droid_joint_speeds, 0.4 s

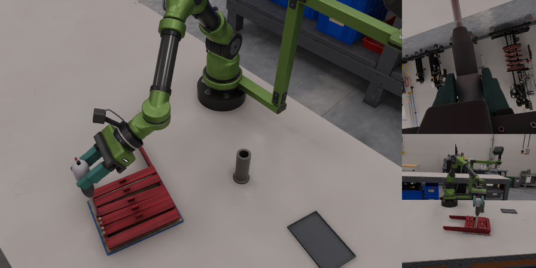R joints -11 32 22 94 -109 50 -83, 589 155 207, 85 -21 -49, 25 97 1, 38. Camera 744 731 910, -45 -51 -73, -75 67 0

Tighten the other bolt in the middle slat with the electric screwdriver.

[0.00, 0.00, 0.00, 0.00, 0.00, 0.00, 0.00, 0.99]
